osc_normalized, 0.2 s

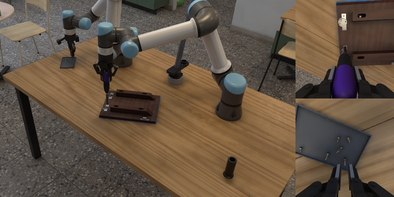R 270 -696 815, 0 0 -100, -39 -92 0, 13. L 493 -117 965, 2 -1 -100, -50 87 -2, 31. Camera 1465 943 1866, -63 -50 -59, -64 77 4

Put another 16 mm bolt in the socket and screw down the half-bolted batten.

[0.000, 0.000, 0.000, 0.000, 0.000, 0.000, 0.70, 0.000, 0.000, -0.017, 0.000, 0.000, 0.000, 0.50]
